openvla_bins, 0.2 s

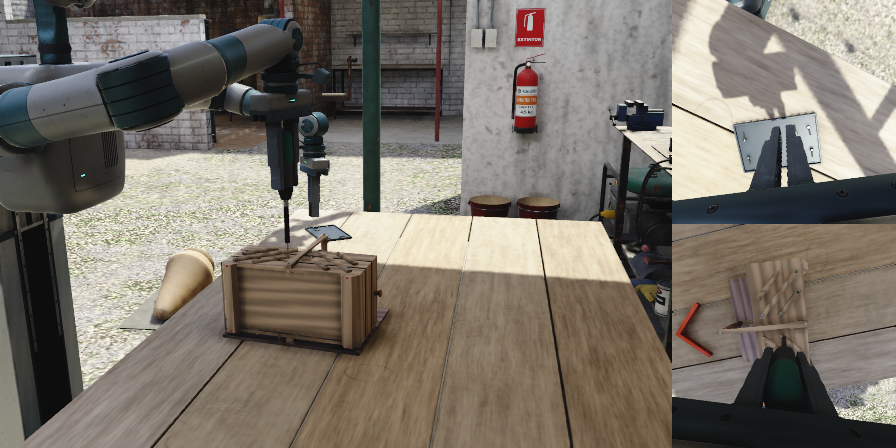R -97 -81 1292, 2 96 27, -55 23 -80, 32. L -66 -34 2032, 0 98 22, -35 -20 92, 7. Base. Camera 1329, -2 -96 -26

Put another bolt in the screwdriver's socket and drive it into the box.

128 128 128 128 128 128 45 128 143 135 130 125 128 17 128 128 128
